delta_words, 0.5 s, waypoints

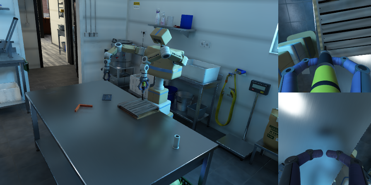R -334 805 2345, 1 100 0, 54 0 84, 6, tips 0 -12 130, 0 11 130. L 94 744 1953, 4 100 -2, -81 2 -59, 25, tips 0 22 130, 0 -19 130. Base. Camera 894, 3 37 93, 100 -7 0

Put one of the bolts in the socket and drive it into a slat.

R right 0 tipaway 0 open 1t500500500i500500500 L right 0 ccw 2 close 15t500480488i500529479 B500500499
